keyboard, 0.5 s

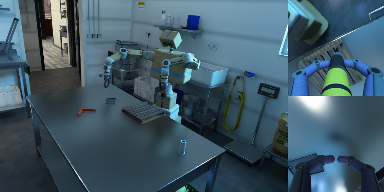R -352 804 2200, 0 100 0, 28 0 96, 5, tips 0 -11 130, 0 11 131. L 223 712 1807, 2 100 3, 24 3 -97, 24, tips 0 22 130, 0 -19 130. Base. Camera 894, 3 37 93, 100 -7 0

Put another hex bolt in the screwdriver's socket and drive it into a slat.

R> x1 L> f12 w1 x15
